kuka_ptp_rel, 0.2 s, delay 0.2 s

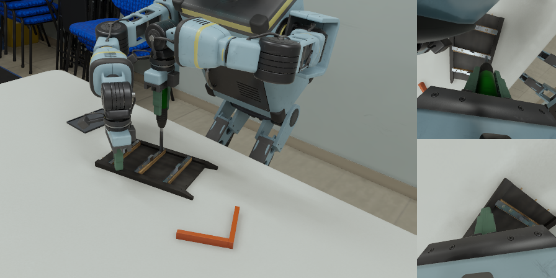R joints 113 1 -94 58 -94 82 -94, 592 9 787, 0 0 -100, -49 -87 0, 0. L joints 130 19 -93 104 99 -88 9, 450 28 921, 0 0 -100, -97 -25 0, 31. Torso joints 354. Base. Camera 1242 784 1461, -70 -51 -50, -63 77 8

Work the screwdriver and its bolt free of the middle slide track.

R: GRIP(0.3)
L: GRIP(0.0)
